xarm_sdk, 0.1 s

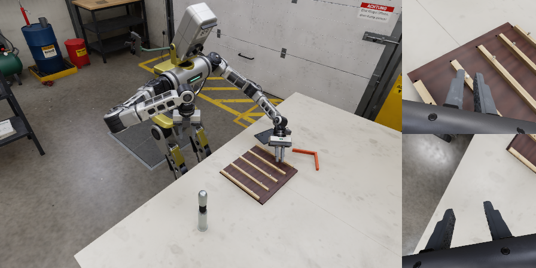R 328 -291 308, 0 0 -100, 76 65 0, 44. L 623 84 68, 45 -65 -61, -81 -59 2, 15. Base. Camera 929 -897 1011, -51 59 -63, 76 65 0
right.set_servo_cartesian([328.4, -291.2, 307.7, -179.9, -0.2, 130.2])
right.set_gripper_position(343)
left.set_servo_cartesian([623.4, 84.1, 67.8, 178.0, -52.2, -52.4])
left.set_gripper_position(115)
base.move(0.0, 0.0, 0.0)

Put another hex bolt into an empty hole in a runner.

right.set_servo_cartesian([328.4, -290.8, 307.9, -179.9, -0.2, 130.2])
left.set_servo_cartesian([605.8, 110.2, 81.7, 160.2, -45.8, -31.8])
left.set_gripper_position(92)
